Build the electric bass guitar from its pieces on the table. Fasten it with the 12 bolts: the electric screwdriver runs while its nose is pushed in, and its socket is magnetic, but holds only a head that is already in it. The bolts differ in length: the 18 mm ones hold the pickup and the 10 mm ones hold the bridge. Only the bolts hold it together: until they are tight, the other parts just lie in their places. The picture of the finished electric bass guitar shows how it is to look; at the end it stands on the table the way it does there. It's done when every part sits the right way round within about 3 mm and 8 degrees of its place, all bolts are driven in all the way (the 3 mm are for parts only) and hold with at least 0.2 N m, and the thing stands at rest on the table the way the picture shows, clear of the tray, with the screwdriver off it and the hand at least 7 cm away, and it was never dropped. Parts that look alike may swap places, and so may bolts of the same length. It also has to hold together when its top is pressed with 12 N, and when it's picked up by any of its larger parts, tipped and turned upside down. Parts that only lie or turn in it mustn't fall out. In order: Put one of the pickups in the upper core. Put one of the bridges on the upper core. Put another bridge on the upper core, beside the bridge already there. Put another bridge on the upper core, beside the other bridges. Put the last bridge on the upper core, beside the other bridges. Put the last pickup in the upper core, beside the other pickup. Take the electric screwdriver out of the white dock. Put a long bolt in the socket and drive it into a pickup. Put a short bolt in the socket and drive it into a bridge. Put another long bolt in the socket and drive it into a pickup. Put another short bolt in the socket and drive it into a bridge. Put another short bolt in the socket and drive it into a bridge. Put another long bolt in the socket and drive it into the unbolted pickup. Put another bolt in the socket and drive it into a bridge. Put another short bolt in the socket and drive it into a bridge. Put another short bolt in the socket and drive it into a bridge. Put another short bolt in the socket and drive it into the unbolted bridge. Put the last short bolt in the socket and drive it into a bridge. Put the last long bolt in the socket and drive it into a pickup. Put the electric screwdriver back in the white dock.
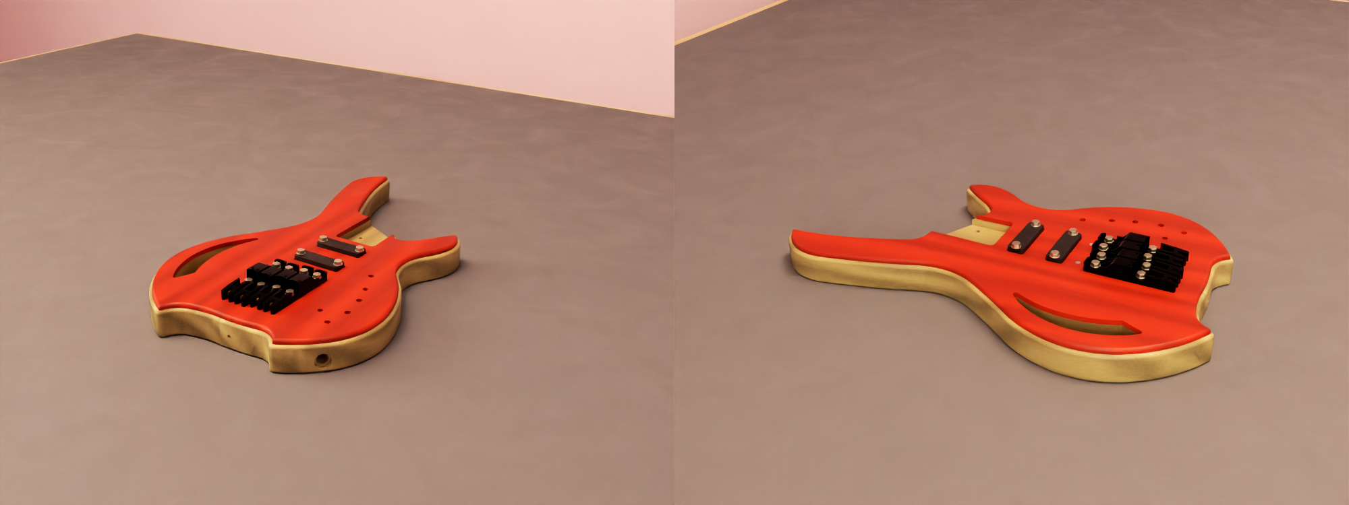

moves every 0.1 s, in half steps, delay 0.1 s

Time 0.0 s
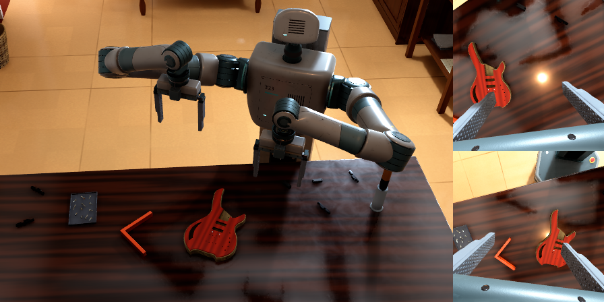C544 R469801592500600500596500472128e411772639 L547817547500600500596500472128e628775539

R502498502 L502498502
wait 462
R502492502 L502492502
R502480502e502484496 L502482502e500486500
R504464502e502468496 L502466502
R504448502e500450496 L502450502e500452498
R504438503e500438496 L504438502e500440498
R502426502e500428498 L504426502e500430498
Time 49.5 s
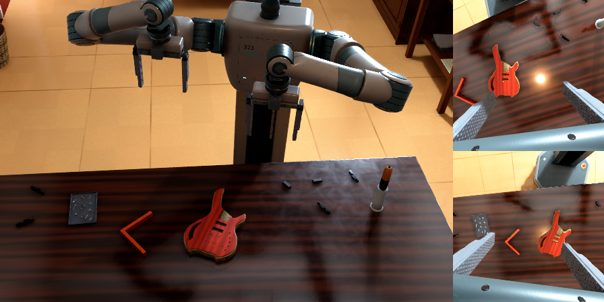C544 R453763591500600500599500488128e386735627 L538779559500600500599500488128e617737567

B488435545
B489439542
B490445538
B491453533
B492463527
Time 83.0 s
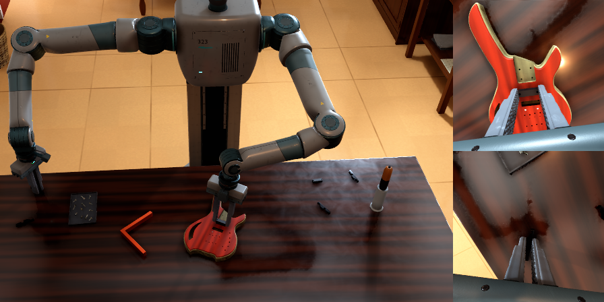C544 R333888595500600500450501414011e332773666 L504880555490599489592505461038e590801589

L503506505511500490500
L503508505514498487500
L501508502516498487500
L501508504515500489500
L501510504
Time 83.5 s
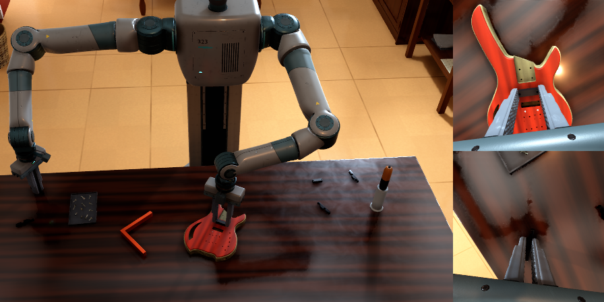C544 R333888595500600500450501414011e332773666 L504881555496600498592503462038e584799587

L501512504
L501512504
L501512504
L501506504500500498500
hold
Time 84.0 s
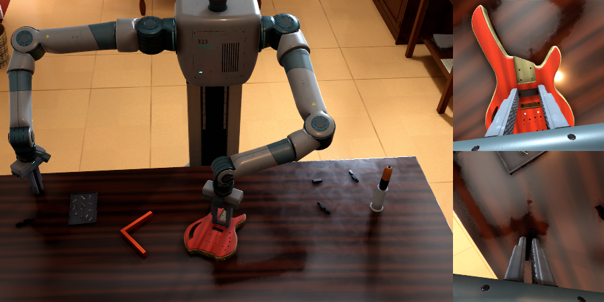C544 R333888595500600501450501413011e332773666 L504882555499600500592501462038e582800587

hold
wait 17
R502496500
R504478501502500500500
R510452502504498499500
R534432496509496498500
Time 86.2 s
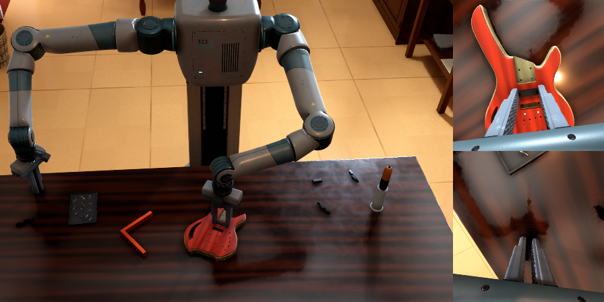C544 R334886595500600501450501413011e332773667 L504882555499600500592501462038e582800587

R567424486513494497500
R597428477517492496500
R614436471519492497500
R623446469522490495500
R628452468522490495500
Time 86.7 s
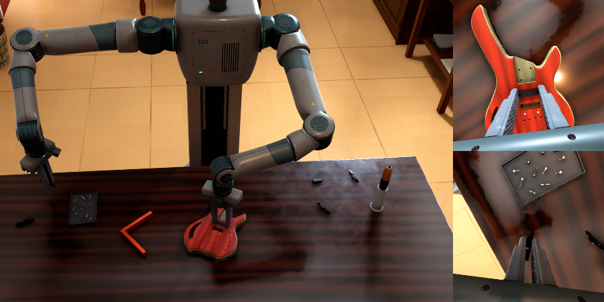C544 R352872590502599512455512412011e333773659 L504882555499600500592501462038e582800587

R629454468522490495500
R629452468522490495500e531498392 L500500502502500500514
R629452468520492493500 L500500502502500500508
R628452466520492493500 L501500502
R628456468520492493500e549496385
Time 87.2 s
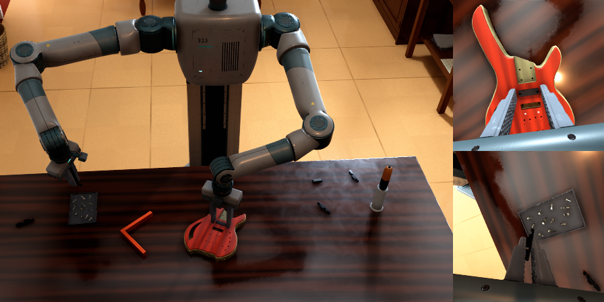C544 R379862583505596528462527412011e340773638 L504882555499600501592501462046e581799587

R629458468520490493500
R628458468520490493500 L501482502498498501500
R628458468520492493500 L499460504495498503500
R626458467520492493500 L486430507484496504500
R628456468518492492500e582496395 L472408514474492506531
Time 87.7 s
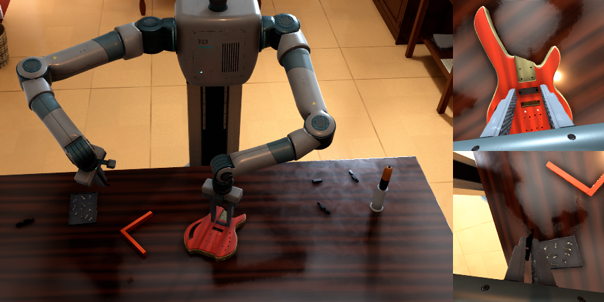C544 R405854576507590542469542415011e352772615 L504877555499600498593501463046e583797586

R628454468519492490500 L455396522465490508500e502458490
R629454468519492490500e593494400 L444392525461488509500
R629456470519492490500 L437396530458488510500
R627452470518492492500 L431394530458488510500
R627452472519492490500 L428396532458490512500
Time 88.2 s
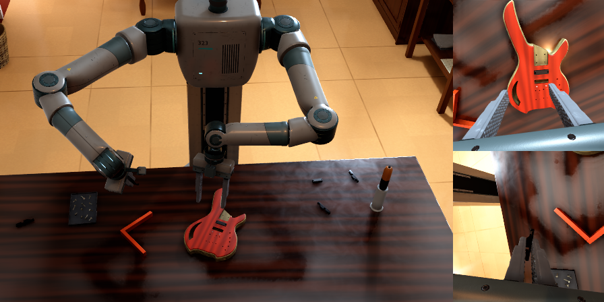C544 R432845569510583555477556420011e371772595 L492856560494595470596497471077e581789583

R627454472519492490500 L427400535458490512500
R627454470519492490500 L425400535458490512500
R627454470519494490500 L423400535460490513500
R614458473516494492500e617504443 L419408527460490513500e402452490
R597464477514496493500 L417418519462492513500e395422492
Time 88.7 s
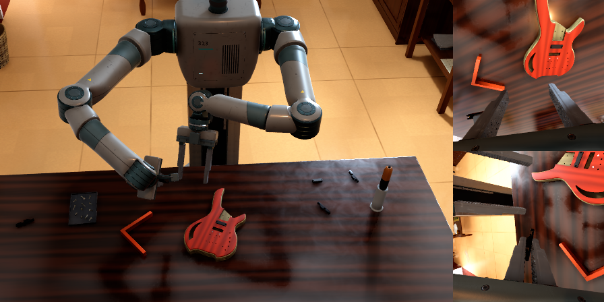C544 R457836562512573567486568428011e394773580 L476836566490581443598498479077e564780580

R565474485e573500471 L432450500468494511500e416416498
R534488494505498497500 L455488481477496509500
R513492499 L480508474
hold
hold
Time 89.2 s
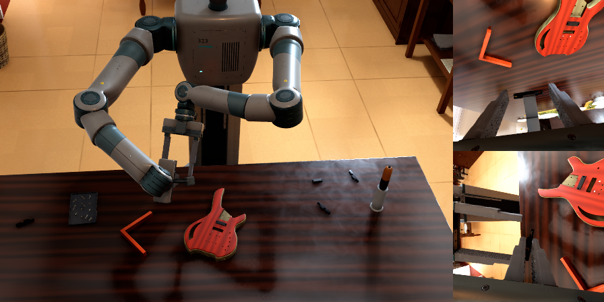C544 R465833560512570570488571431011e403773577 L466832564488571431599500483077e552770580

hold
hold
hold
hold
hold
hold
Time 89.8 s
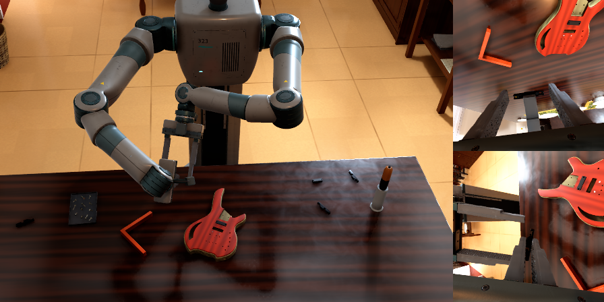C544 R466833560512570570488571431011e403773577 L466832563487571431598501482077e553770580

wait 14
L500502498
L498508491498500501500
L497510487
L497510487
L498506491
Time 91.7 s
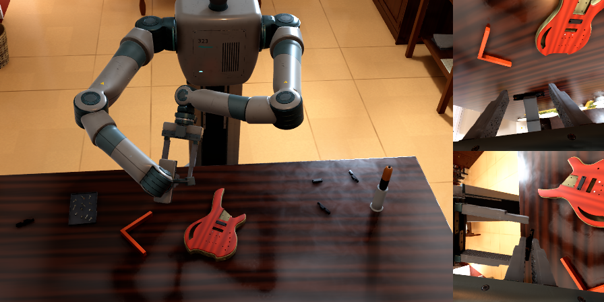C544 R466833560512570570488571431011e403773577 L466833561487570430598501482077e553771580

L498504493
hold
hold
hold
L501498502500500502460
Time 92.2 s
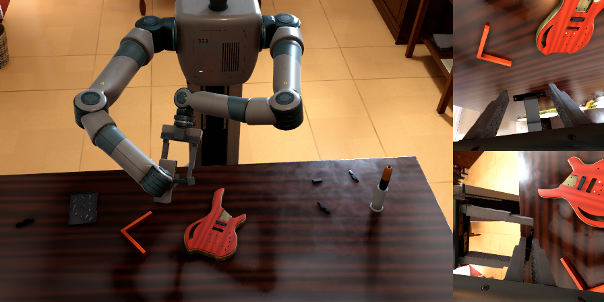C544 R466833560512570570488571431011e403773577 L465834560487570430598501482077e552772580

L501498502500500502460
L501498502500500502460
L501498502500500500490
L501498502500500500490
L501498502500500500490
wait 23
R503498503500500500521
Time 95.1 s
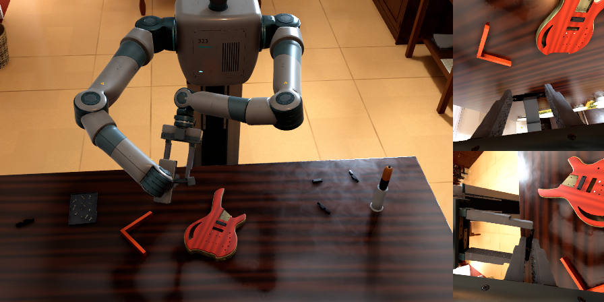C544 R465833560512570570488571431011e403773577 L465834560487570430598501483063e553772580

hold
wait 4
R501496502
R499482489
R493466471498500500500e523466491
R463462460492498498500
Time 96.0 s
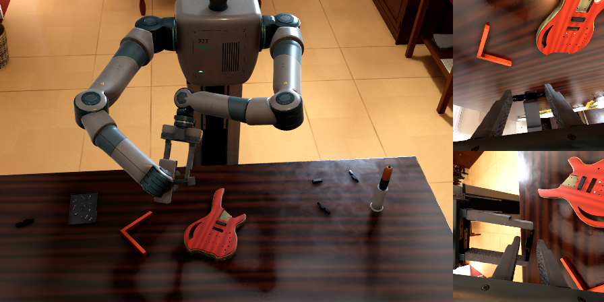C544 R465831559512570570488571431032e404771576 L465834560487570430598501483063e553772580

R424472458484492496500
R390496471479488493500e438478524 L507504498503496505500
R374518485477486492496 L512514493510490509500
R370536501477486492500 L525526483517482515500
R370544507477486494500 L534532478522476518500
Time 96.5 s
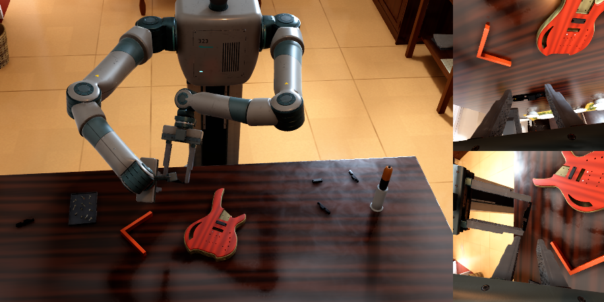C544 R447830552511577562496563422028e391766582 L466836559487572432599505486063e555774580

R371548511477486494500 L539536475526472521500
R370550511477484494500e409508560 L539540475528470521500
R368552510477484494500 L539540475528468521500
R366550510476484496500 L539540475528466519500
R368546510476484496500 L540538473526464519500
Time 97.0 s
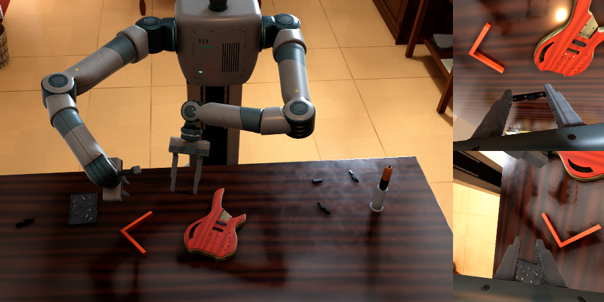C544 R419841553509586550508549413028e371768595 L474844554489582444598519509063e566784581

R370544509476484498500 L537540474527464517500
R372546509476482498500 L540540473527464515500
R370546507478482499500 L540540473527464515500
R368546508478482499500e444510567 L542538473528464513500
R364546507478482499500 L542538473526462513500
